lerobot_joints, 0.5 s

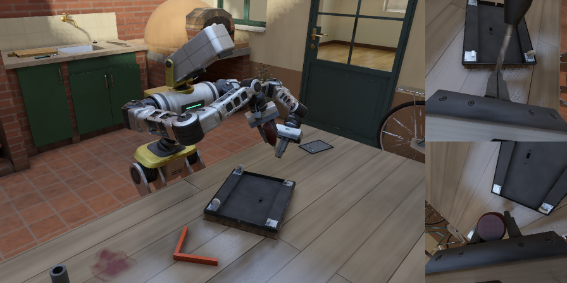R joints 96 2 -74 94 -99 87 -51, 405 130 227, 27 32 -91, -55 -73 -42, 35. L joints 55 80 -60 116 -62 59 -56, 385 222 112, 12 -69 -71, -98 -18 0, 1. Torso joints 307. Base. Camera 1088 -810 748, -66 62 -43, 68 73 1
{"right_j1.pos": 96.4, "right_j2.pos": 2.1, "right_j3.pos": -74.3, "right_j4.pos": 93.6, "right_j5.pos": -99.2, "right_j6.pos": 87.0, "right_j7.pos": -51.0, "right_grip.pos": 32, "left_j1.pos": 55.3, "left_j2.pos": 80.4, "left_j3.pos": -59.9, "left_j4.pos": 116.3, "left_j5.pos": -61.6, "left_j6.pos": 59.4, "left_j7.pos": -55.6, "left_grip.pos": 1, "t1.pos": 306.6, "forward.pos": 0.0, "left.pos": 0.0, "turn_left.pos": 0.0}

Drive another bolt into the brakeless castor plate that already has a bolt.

{"right_j1.pos": 96.6, "right_j2.pos": 2.1, "right_j3.pos": -74.5, "right_j4.pos": 93.7, "right_j5.pos": -99.5, "right_j6.pos": 87.1, "right_j7.pos": -50.8, "right_grip.pos": 23, "left_j1.pos": 55.4, "left_j2.pos": 80.0, "left_j3.pos": -59.9, "left_j4.pos": 116.0, "left_j5.pos": -61.6, "left_j6.pos": 59.9, "left_j7.pos": -55.9, "left_grip.pos": 12, "t1.pos": 306.7, "forward.pos": -0.1, "left.pos": 0.0, "turn_left.pos": 0.0}
